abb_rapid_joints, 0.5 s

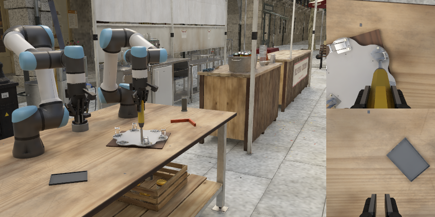R joints -23 -19 122 104 90 -23, 429 -430 232, 0 0 -100, 0 -100 0, 12. L joints 37 25 78 103 90 41, 509 -80 215, 0 1 -100, 7 -100 -1, 29. Camera 1423 -1412 576, -49 84 -23, 86 50 -2
T_ROB_R: MoveAbsJ [-22.7,-18.6,122.4,103.8,90.1,-22.5], vmax, fine, tool0;
T_ROB_R: g_MoveTo 12.0;
T_ROB_L: MoveAbsJ [36.7,25.1,78.5,103.0,90.4,40.5], vmax, fine, tool0;
T_ROB_L: g_MoveTo 29.2;

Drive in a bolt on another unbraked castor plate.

T_ROB_L: MoveAbsJ [36.7,25.2,79.7,104.4,90.5,40.6], vmax, fine, tool0;
T_ROB_L: g_MoveTo 15.3;
